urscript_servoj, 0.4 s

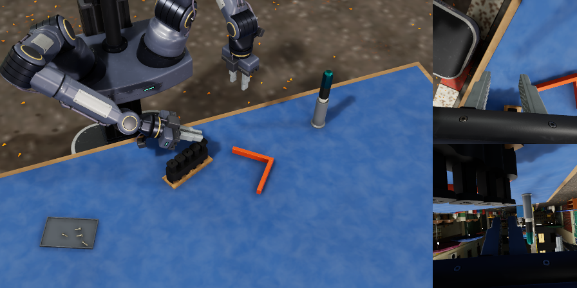R joints 8 58 32 102 69 16 40, 488 124 115, 18 88 -44, -98 20 0, 8. L joints -50 17 -67 113 -5 54 101, 371 300 172, 0 0 -100, 91 41 0, 38. Torso joints 456. Base. Camera 1579 -242 1469, -59 23 -77, 35 94 1
servoj([0.1388, 1.0090, 0.5521, 1.7889, 1.2010, 0.2707, 0.6953]) # right
rq_move(236) # right
servoj([-0.8702, 0.2900, -1.1717, 1.9789, -0.0815, 0.9481, 1.7683]) # left
rq_move(167) # left
set_torso([0.456])
set_base([0.000, 0.000, 0.0000])

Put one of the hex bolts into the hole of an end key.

servoj([0.1225, 1.0319, 0.5605, 1.7682, 1.2093, 0.2519, 0.6903]) # right
rq_move(255) # right
servoj([-0.8764, 0.2874, -1.1753, 1.9825, -0.0862, 0.9435, 1.7737]) # left
set_base([0.000, 0.000, 0.0001])
